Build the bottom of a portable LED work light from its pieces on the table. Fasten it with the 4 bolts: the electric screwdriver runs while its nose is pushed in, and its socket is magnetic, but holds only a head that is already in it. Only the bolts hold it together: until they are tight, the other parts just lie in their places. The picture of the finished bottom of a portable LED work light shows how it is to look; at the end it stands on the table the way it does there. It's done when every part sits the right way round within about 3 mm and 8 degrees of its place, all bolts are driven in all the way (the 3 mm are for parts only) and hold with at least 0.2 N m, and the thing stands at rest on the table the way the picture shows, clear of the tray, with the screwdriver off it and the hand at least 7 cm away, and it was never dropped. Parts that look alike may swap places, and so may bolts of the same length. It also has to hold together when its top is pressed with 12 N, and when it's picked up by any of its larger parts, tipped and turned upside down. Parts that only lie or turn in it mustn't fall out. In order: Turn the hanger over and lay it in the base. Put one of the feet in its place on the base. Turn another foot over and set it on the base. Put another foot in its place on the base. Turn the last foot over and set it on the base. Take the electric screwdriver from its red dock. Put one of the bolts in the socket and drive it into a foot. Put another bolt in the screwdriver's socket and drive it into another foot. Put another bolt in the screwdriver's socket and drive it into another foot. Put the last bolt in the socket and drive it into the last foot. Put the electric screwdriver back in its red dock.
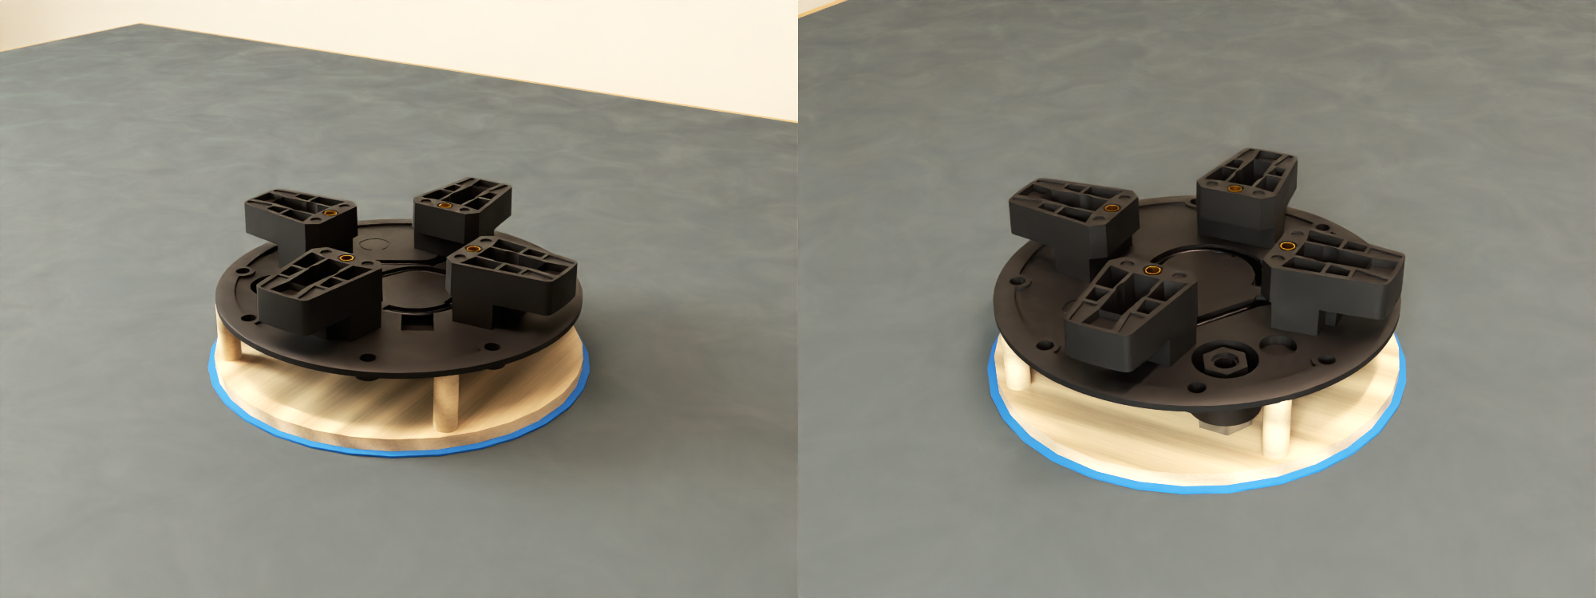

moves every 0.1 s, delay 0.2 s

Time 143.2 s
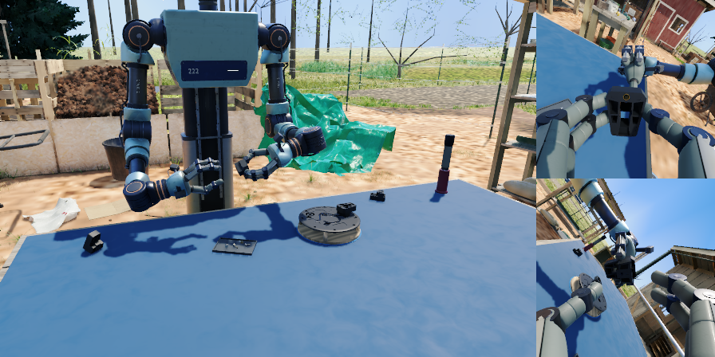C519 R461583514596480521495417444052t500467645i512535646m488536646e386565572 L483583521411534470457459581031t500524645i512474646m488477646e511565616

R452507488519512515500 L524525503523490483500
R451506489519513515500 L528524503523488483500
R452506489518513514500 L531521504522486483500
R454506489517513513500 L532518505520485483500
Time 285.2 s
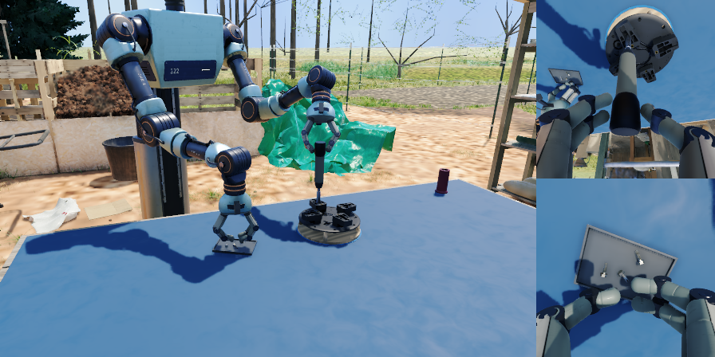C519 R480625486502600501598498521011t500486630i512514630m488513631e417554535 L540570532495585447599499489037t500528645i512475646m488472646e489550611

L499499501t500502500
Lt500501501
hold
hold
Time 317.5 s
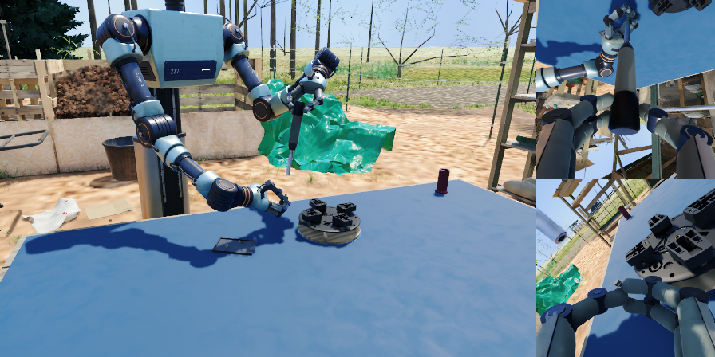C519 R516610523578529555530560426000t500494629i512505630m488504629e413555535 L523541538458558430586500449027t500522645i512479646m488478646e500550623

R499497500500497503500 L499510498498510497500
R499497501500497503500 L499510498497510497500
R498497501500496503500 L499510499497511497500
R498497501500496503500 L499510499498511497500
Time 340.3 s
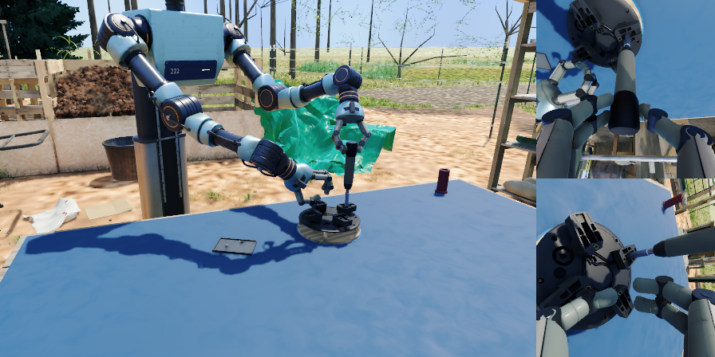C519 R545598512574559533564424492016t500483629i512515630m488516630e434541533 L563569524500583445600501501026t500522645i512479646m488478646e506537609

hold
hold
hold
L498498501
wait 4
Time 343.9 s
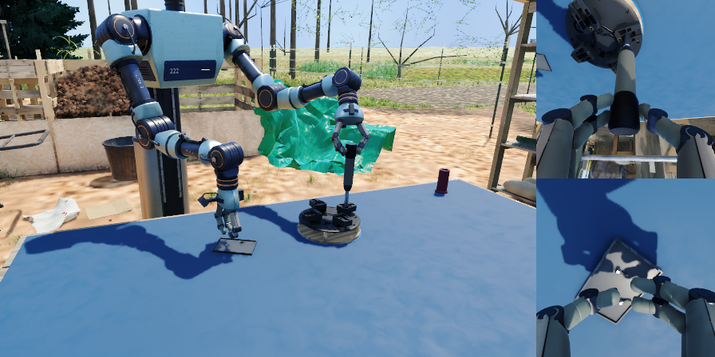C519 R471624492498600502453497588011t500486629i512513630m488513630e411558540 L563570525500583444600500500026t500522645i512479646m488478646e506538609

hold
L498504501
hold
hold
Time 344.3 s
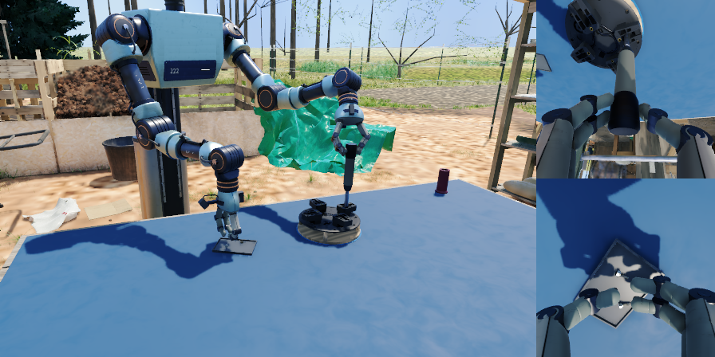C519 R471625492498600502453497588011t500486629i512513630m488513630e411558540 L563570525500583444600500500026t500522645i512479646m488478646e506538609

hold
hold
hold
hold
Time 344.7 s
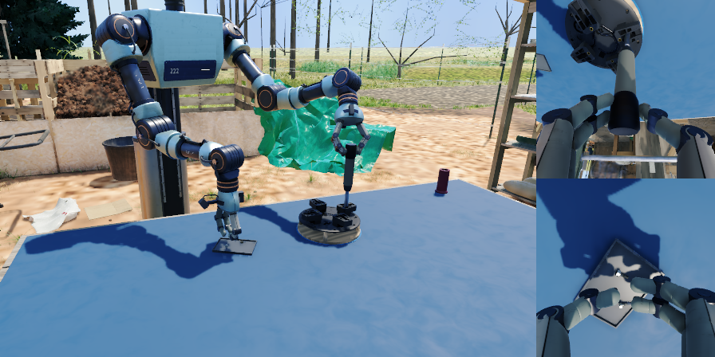C519 R471625492498600502453497588011t500486629i512513630m488513630e411558540 L562570525500583444600500501026t500522645i512479646m488478646e505538609

hold
L499504502
hold
L499504501
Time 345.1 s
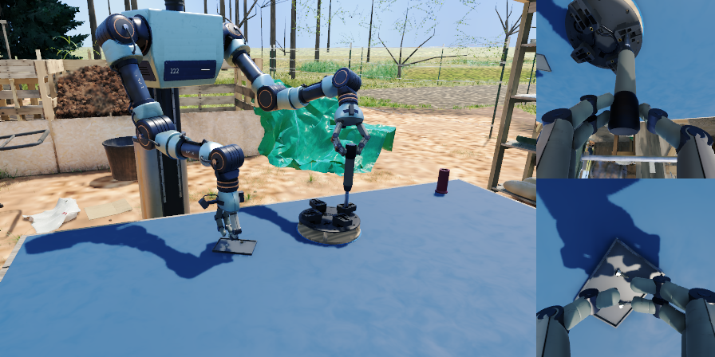C519 R471625492498600502453497588011t500486629i512513630m488513630e411558540 L562571525500583444600500500026t500522645i512479646m488478646e505538609

hold
L499504501
hold
hold
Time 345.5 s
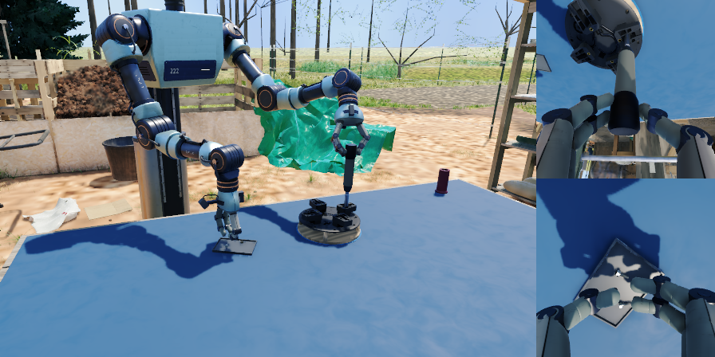C519 R471625492498600502453497588011t500486629i512513630m488513630e411558540 L562571525500583444600500500026t500522645i512479646m488478646e505538609

hold
hold
L499504501i500520493
hold
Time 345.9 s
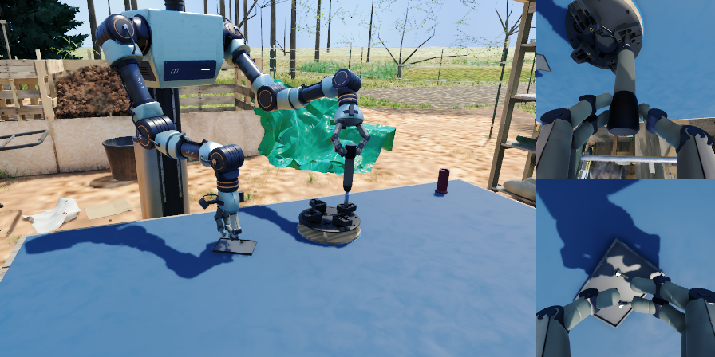C519 R471625492498600502453497588011t500486629i512513630m488513630e411558540 L562571525500583444600501501026t500521644i512477646m488478646e505538609

hold
L499502501m500518494
L499500501
L499499501
L499498501
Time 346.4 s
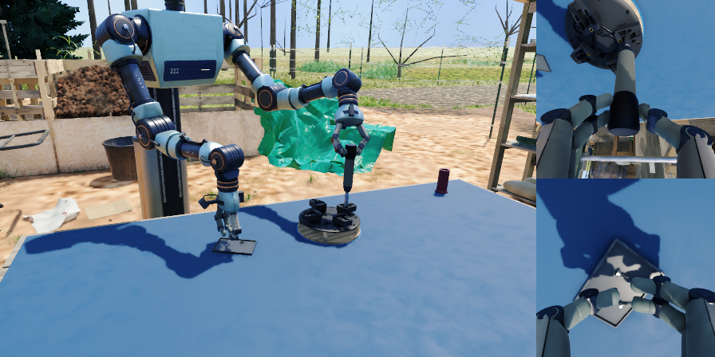C519 R471625492498600502453497588011t500486629i512513630m488513630e411558540 L562571525500583444600500501026t500521644i512478646m488478646e505538609

L499498501
hold
hold
hold
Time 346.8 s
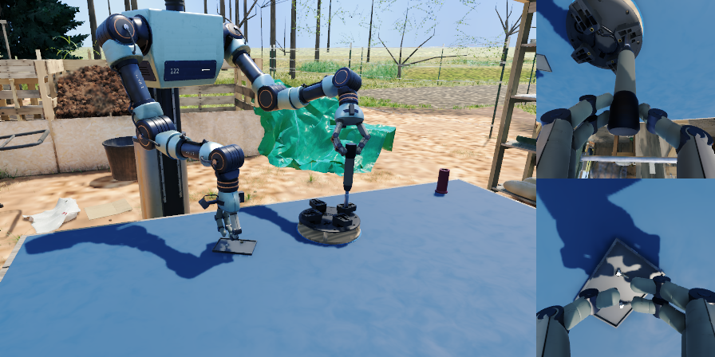C519 R472625492498600502453497588011t500486629i512513630m488513630e411558540 L562570525500583445600501501026t500522644i512478646m488478646e506538609

hold
hold
L499499501
hold
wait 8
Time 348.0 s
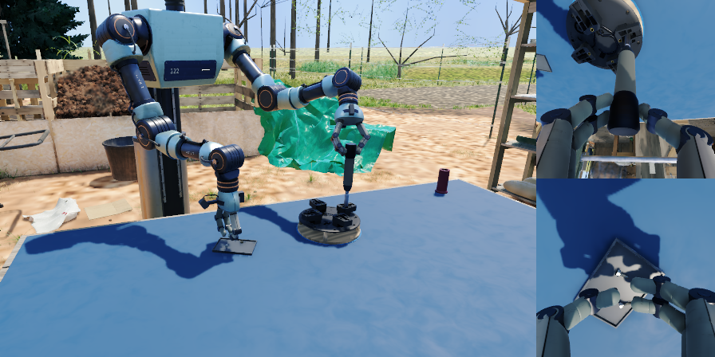C519 R472625492498600502453497588011t500486629i512513630m488513630e411558540 L562570525500583445600501501026t500522644i512478646m488478646e505538609

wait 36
Lm500519493
hold
hold
hold
hold
hold
hold
hold
hold
hold
Lt500479492
hold
hold
Lm500518493
hold
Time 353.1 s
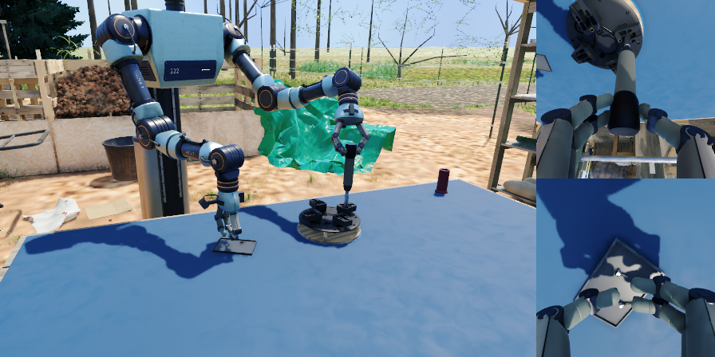C519 R472625492498600502453497588011t500486629i512513630m488513630e411558540 L562570525500583445600501501026t500522645i512478646m488479646e505538609

hold
hold
hold
Lt500478491
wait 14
R498502500
R498509499
R497514499
R498513499
R498510500
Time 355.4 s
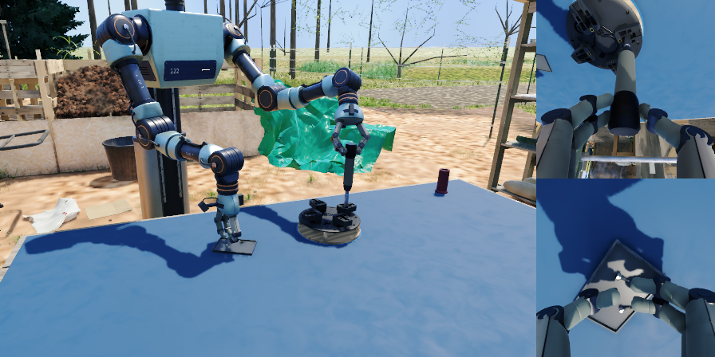C519 R471628492498600502453497588011t500486629i512513630m488513630e411558540 L562570525500583445600501501026t500522645i512479646m488479646e505538609

R498506500
R498504500
hold
hold
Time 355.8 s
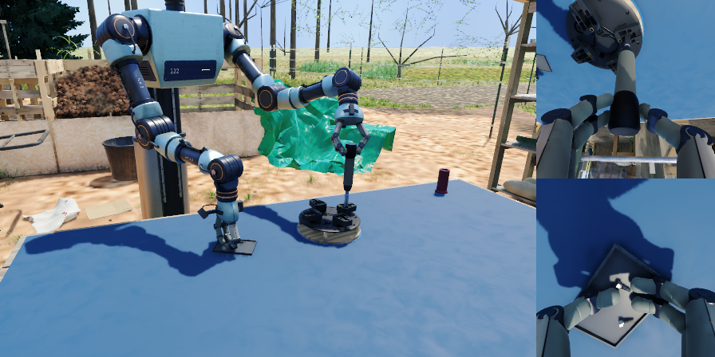C519 R471632492498600502453497588011t500486629i512513630m488513630e411557539 L562570525500583445600501501026t500522645i512479646m488479646e505538609

Rt500504500i500497500m500497500
Rt500505500i500495500m500495500
hold
Rt500504501i500496501m500496501
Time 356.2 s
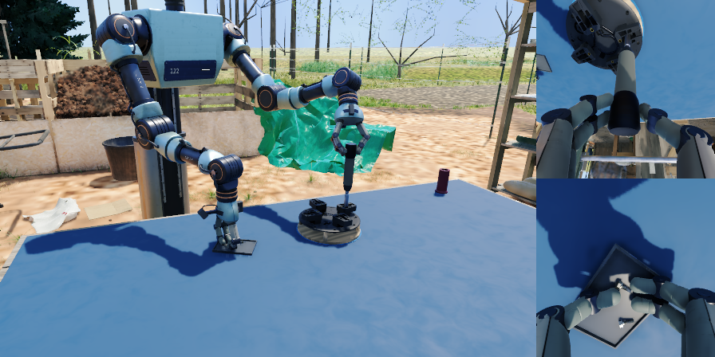C519 R471632492498600502453497588008t500487629i512512630m488512630e411557539 L562570525500583445600501501026t500522645i512479646m488479646e505538609

Rt500503501i500496501m500496501
Rt500503501i500496501m500496501
R499501501t500499500i500499500m500499500
Rt500502499i500498499m500498499
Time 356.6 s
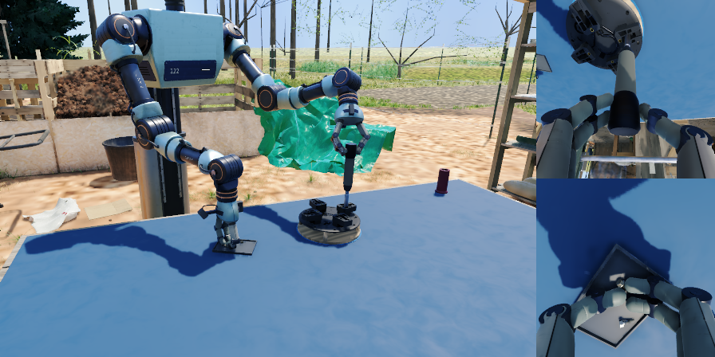C519 R471632492498600502453497588000t500492629i512507631m488507631e411557539 L562570525500583445600501501026t500522645i512479646m488479646e505538609

Rt500502498
hold
Ri500498499
R499498501
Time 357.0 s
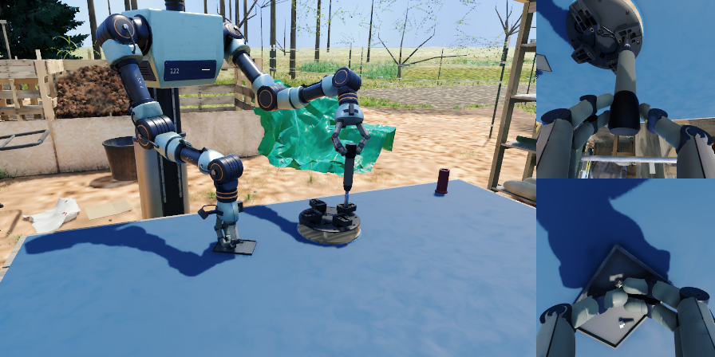C519 R471632492498600502453497588000t500493628i512505630m488505630e411557539 L562570525500583445600501501026t500522645i512479646m488479646e505538609

R499492501
R499487501
R499485500
R499487500
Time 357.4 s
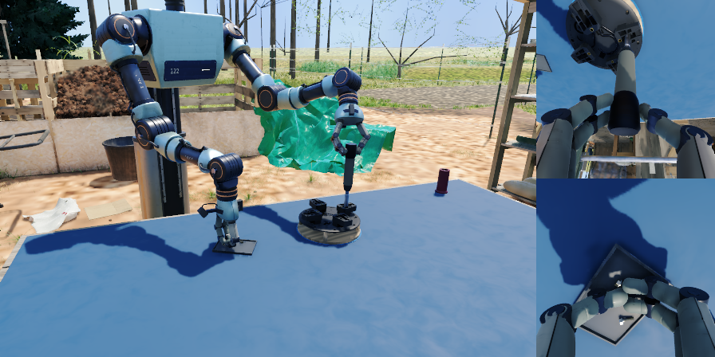C519 R471631492498600502453497588000t500493628i512505630m488505630e411557539 L562570525500583445600501501026t500522645i512479646m488479646e505538609

R499492500
hold
hold
hold
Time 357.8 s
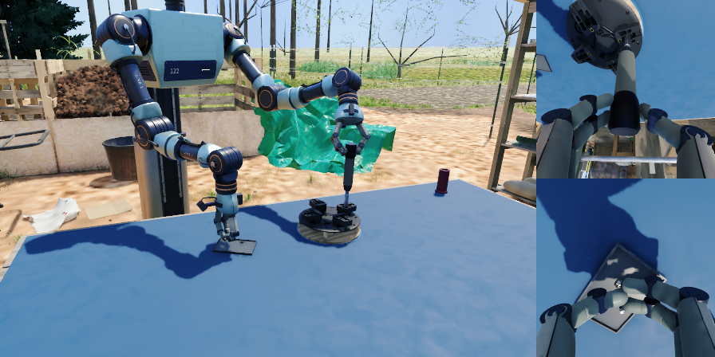C519 R470626492498600502453497588000t500493628i512505630m488505630e411558540 L562570525500583445600501501026t500522645i512479646m488479646e505538609

hold
hold
hold
hold
hold
hold
hold
hold
hold
hold
hold
hold
hold
hold
hold
Lm500518494
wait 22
Li500518493
hold
R500496501500501499500 L499498501
R501491502501505498500 L499495501i500518494
R504490503504511497500 L499492501
R507493506508519494500 L499488501
R509494507510525493500 L498485501
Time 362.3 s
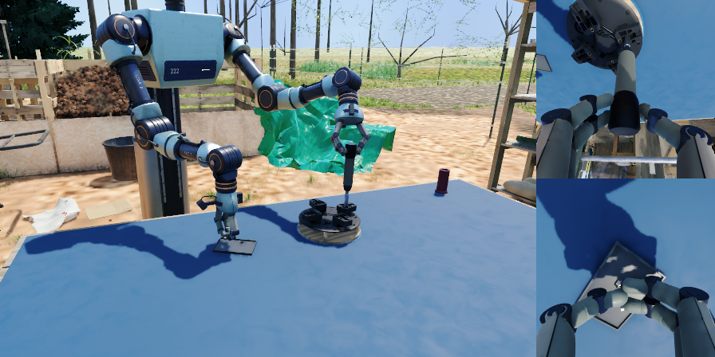C519 R471625492499600503456497590000t500493628i512505630m488505630e410558540 L562570525500583445600501501026t500522645i512479646m488479646e505538609

R509496508512527493500 L498487501
R510496508513528493500 L499488501
R510496509514529495500 L499489501
R509496509515529496500 L497489502
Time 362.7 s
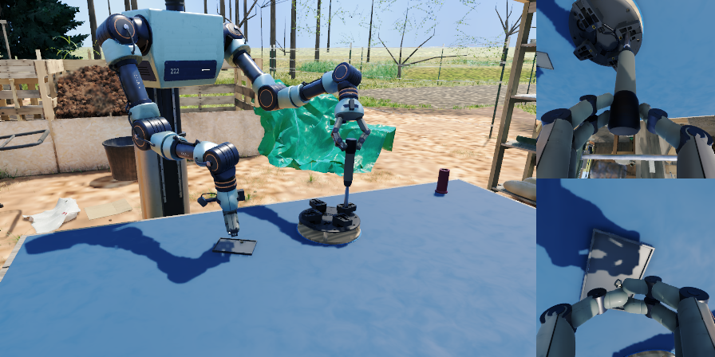C519 R476622495511598515488486598000t500493628i512505630m488505630e409558537 L562566525500583445600501501026t500522645i512478646m488479646e506537609

R509496508516528496500 L495489502499501500500
R508496509517528497500 L492490502499503500500
R509497508517527499500 L489492503498504500500
R509497508518527500500 L487493504497505500500
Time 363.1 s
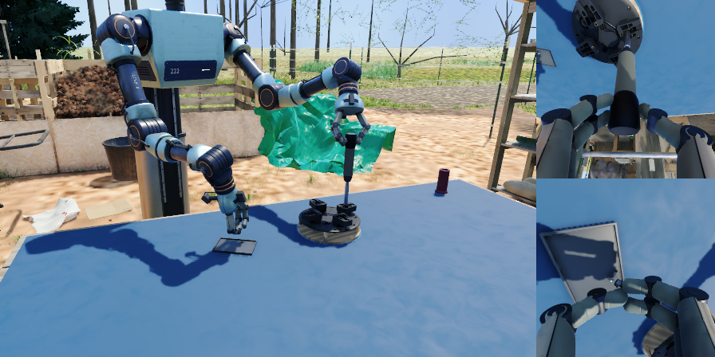C519 R482620499527592528528465589000t500493628i512505630m488505630e406558534 L562562525500583444600501500026t500522645i512478646m488479646e506537608

R510497508519527500500 L485493505497505501500
R509497509519526500500 L484492505497506501500
R509497508520526501500 L482492505497506501500
R509497508521525502500 L481492505496506501500
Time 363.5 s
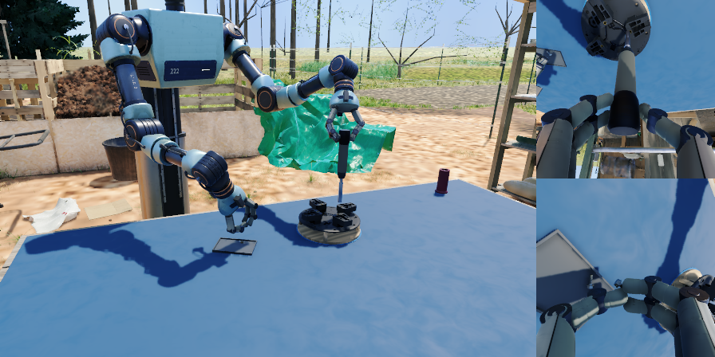C519 R488618502541583538559444559000t500493628i512505630m488505630e405557532 L556560526495581442600501494026t500522645i512478646m488479646e505539610

R509497508521524503500 L481491504496507501500
R509497508521523503500 L481493505497507501500m500518493
R508497509522523504500 L481492505496506501500
R508496509523523504500 L481492505496506501500
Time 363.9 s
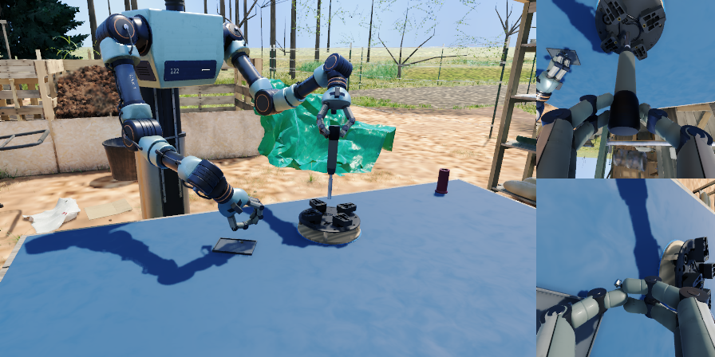C519 R493617504554572544575435514000t500493628i512505630m488505630e403557531 L549557527489578438599502484026t500522645i512478646m488479646e502542612

R508496509523522504500 L482491504496506501500
R509497509523521504500 L482492504497507501500
R509497509524521505500 L482492505497507501500
R509497508525520505500 L483491505496506501500
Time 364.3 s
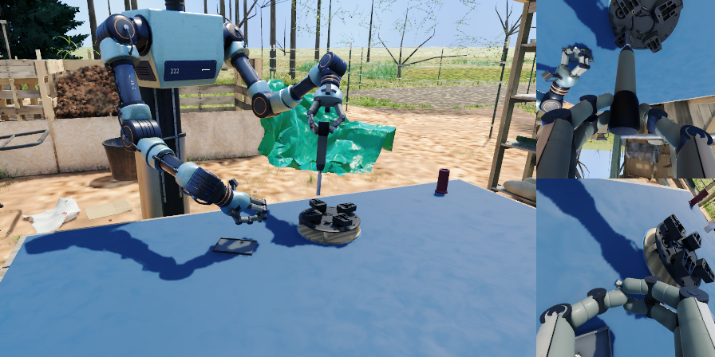C519 R498616506565560546576444467000t500493628i512505630m488505630e402558532 L541554529482574435597502475026t500522645i512478646m488479646e499545614

R509497508525519505500 L483492505496506501500
R509497508525519505500 L482492504496507501500
R508497508526519505500 L482492504496507501500
R508496509526518505500 L483493504497506501500
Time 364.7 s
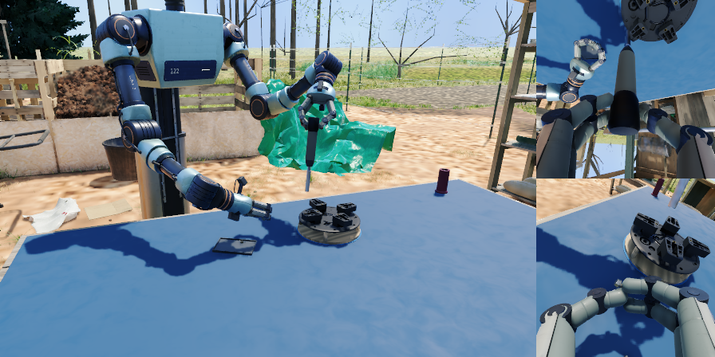C519 R502615509575548546563470429000t500493628i512505630m488505630e402559534 L533551530475571434594502466026t500522645i512478646m488479646e497547615

R508497510527517505500 L484493504497506501500
R508497509527516505500 L484493504497506501500
R508497508528516505500 L485493504497506500500
R507497508527515505500 L487493503497505500500
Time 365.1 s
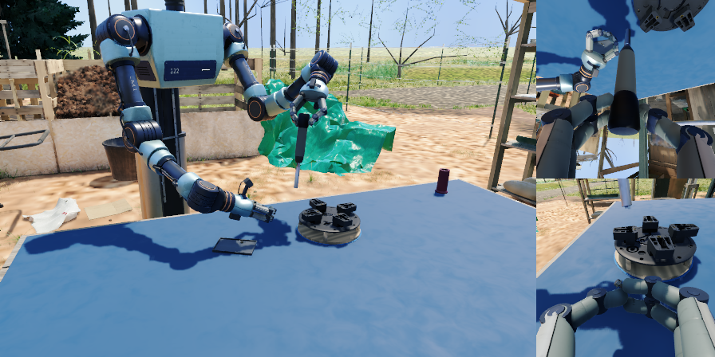C519 R506615512583538541542507409000t500493628i512505630m488505630e402560537 L526548531468567433590501457026t500522645i512478646m488479646e495549615

R507497508526514504500 L489494503497504501500
R506497507522512503500 L491496503498503501500
R505498505517509503500 L493497503
R503498504510506502500 L495496502499501500500
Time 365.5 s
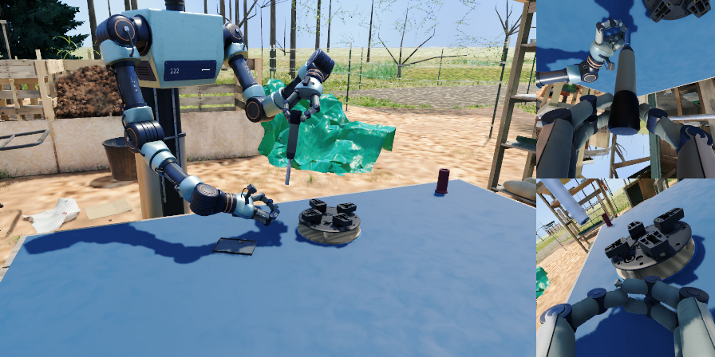C519 R509614514589529535520546413000t500493628i512505630m488505630e402561541 L520546532463564433587499451026t500522645i512478646m488479646e493550615

L497497501499501500500
R499499501501500500500
hold
hold
